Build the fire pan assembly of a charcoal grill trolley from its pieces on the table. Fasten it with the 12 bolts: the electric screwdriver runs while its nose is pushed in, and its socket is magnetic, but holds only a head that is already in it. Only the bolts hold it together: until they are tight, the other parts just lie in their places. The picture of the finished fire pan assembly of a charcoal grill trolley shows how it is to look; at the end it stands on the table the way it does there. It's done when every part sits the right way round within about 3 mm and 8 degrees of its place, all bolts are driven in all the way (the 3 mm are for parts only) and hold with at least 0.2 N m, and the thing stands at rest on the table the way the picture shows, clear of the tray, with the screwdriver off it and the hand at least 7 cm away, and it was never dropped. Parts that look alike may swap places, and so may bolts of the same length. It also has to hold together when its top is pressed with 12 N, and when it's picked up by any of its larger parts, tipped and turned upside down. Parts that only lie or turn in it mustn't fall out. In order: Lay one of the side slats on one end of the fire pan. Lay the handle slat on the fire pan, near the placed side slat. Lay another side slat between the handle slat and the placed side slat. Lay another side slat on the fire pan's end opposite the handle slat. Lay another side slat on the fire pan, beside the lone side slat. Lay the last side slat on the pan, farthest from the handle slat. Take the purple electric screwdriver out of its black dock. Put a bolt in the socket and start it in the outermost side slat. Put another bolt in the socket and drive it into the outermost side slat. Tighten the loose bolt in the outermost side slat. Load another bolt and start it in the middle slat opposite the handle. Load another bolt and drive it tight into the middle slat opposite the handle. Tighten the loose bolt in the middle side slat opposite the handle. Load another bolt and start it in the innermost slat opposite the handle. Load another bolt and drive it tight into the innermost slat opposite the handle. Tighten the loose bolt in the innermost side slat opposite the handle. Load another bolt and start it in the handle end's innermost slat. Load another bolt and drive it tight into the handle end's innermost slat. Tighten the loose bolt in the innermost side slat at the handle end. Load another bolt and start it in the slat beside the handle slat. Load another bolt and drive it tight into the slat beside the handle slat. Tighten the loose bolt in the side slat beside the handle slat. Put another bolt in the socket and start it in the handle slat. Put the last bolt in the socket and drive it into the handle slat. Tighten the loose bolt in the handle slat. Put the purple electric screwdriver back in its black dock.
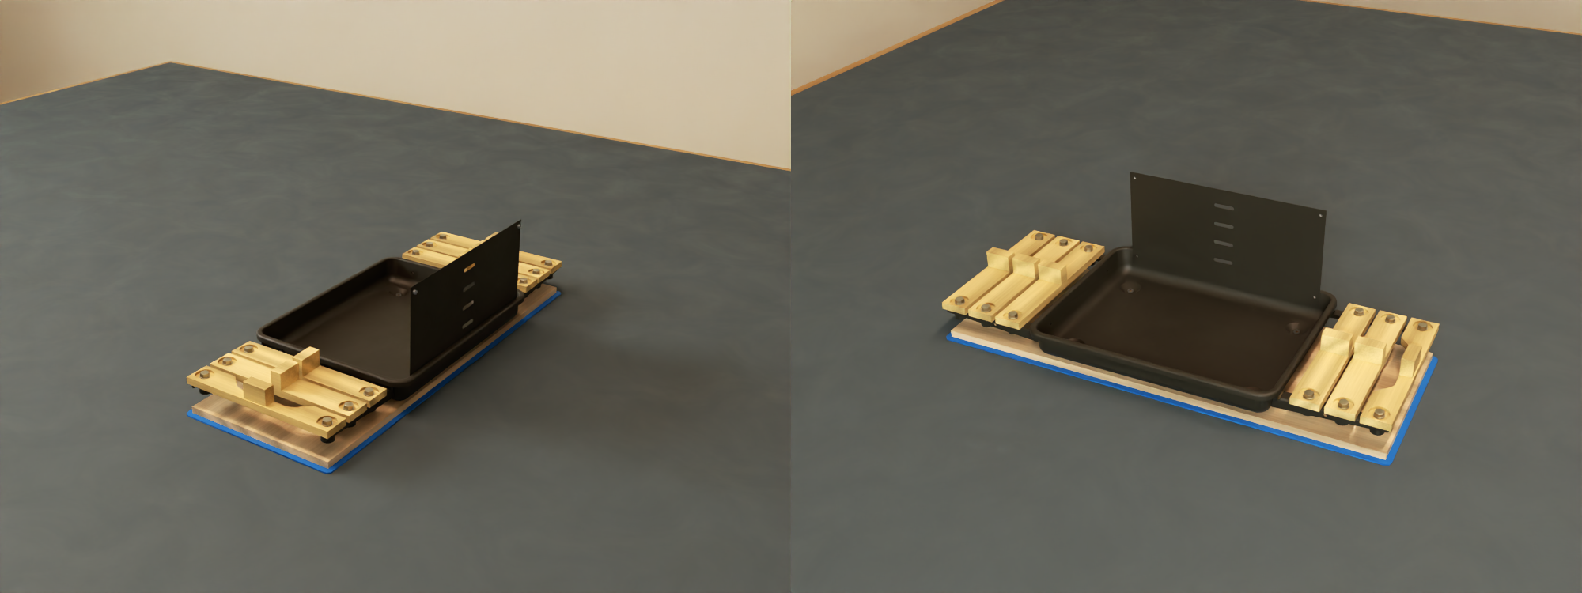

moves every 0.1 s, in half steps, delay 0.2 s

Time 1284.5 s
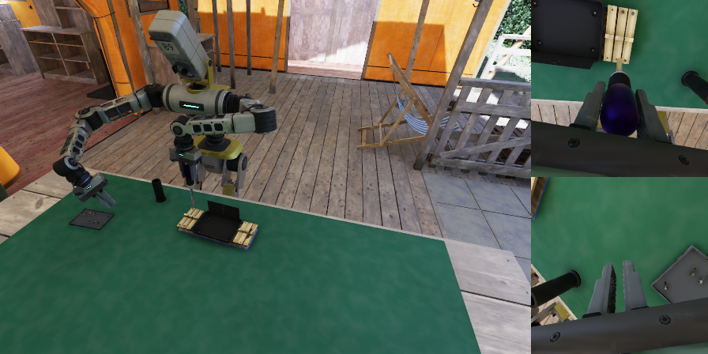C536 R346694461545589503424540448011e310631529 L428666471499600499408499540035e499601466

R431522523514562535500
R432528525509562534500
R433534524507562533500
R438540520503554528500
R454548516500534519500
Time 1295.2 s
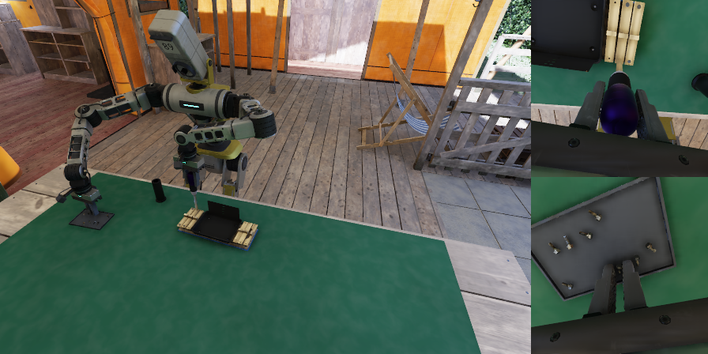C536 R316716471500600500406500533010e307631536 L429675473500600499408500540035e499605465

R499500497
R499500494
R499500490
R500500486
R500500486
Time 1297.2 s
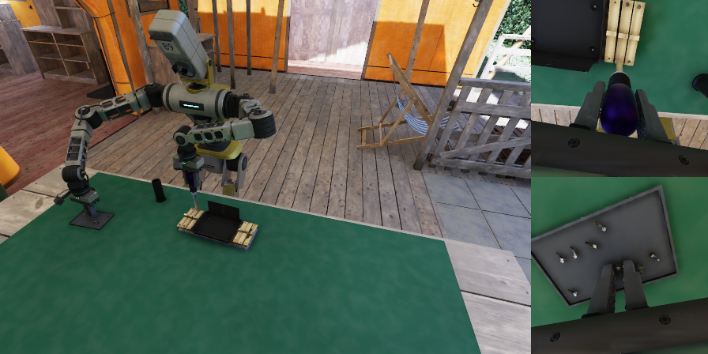C536 R316717468500600500406500534011e308632533 L428675473500600500408500540035e498605465

R505500508500522500500
R501500506500514500500 L500508500
hold
hold
hold
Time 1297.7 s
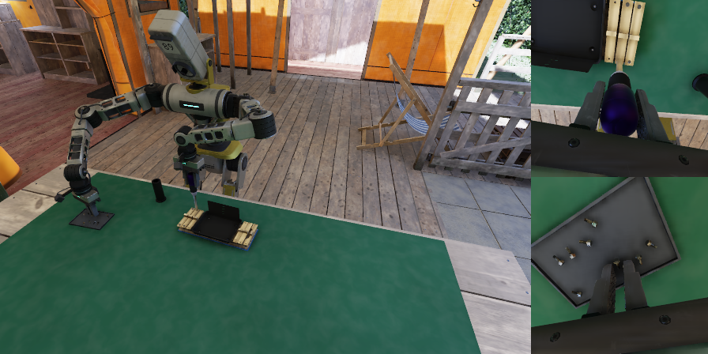C536 R317716470500600500413500549011e307632535 L429676473500600500408500540035e499605465

hold
hold
hold
hold
hold
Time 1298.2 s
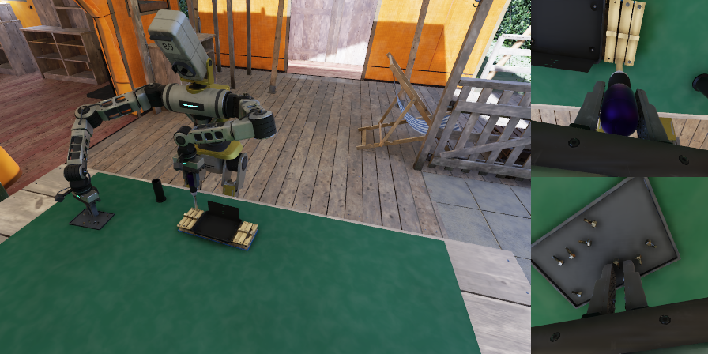C536 R317716470500600500413500549011e307632535 L428676473500600500408500540035e499605465

hold
hold
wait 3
L500504500
L499498502
L500496500500496500500
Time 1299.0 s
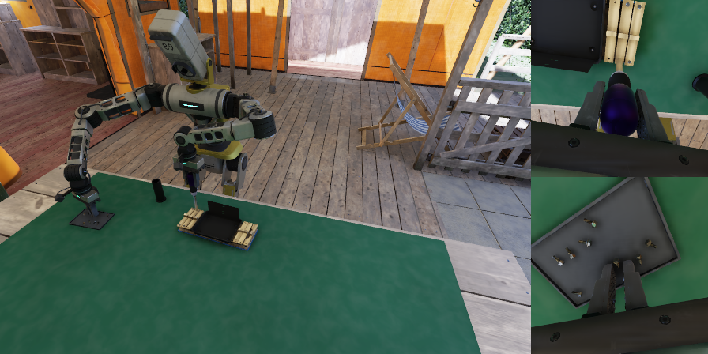C536 R317716470500600500413500549011e307632535 L428676473500600500408500540035e499605465

L502498501500490500500
L500496500
L500492500
L500488500
L500488500
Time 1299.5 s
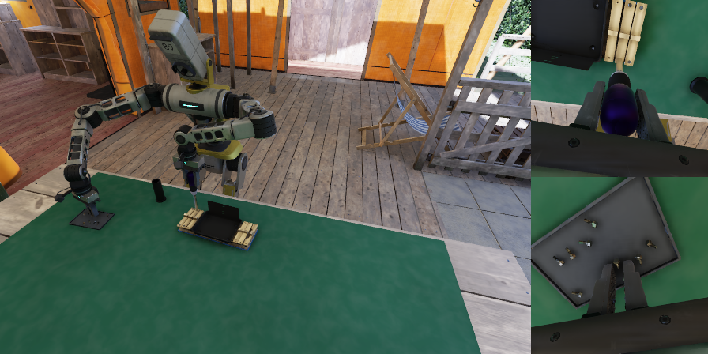C536 R317716470500600500413500549011e307632535 L429675473500600499407500536035e499605465

L500494500500498500500
R500502500
L500498500
hold
hold
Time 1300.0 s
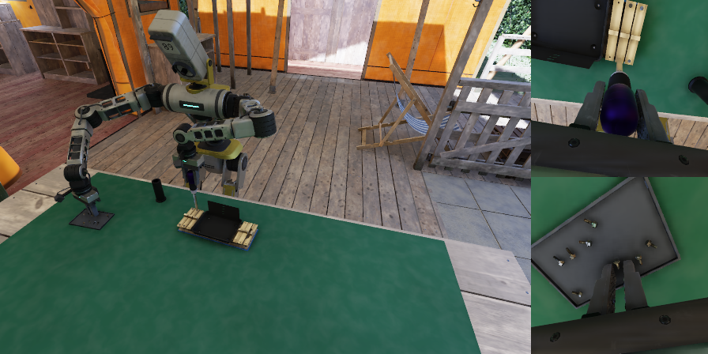C536 R317717470500600500413500549011e307632535 L429673473500600500406500535035e499604466

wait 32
L500496500
R502500501 L500486500
R502500501500498500500 L498474499
R500502500 L496466488
R500504500500500500495 L492464471
L484472447
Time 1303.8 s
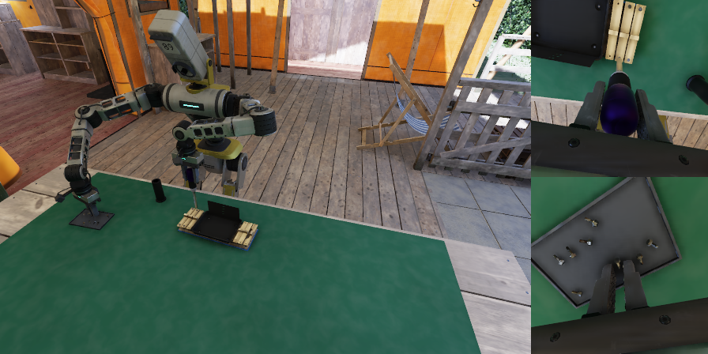C536 R317717470500600500412500548011e307632535 L428669472500600500406500535035e499603466

R500502500500500500495 L478484427
L476498418
L477512424
L481524443
L486530465
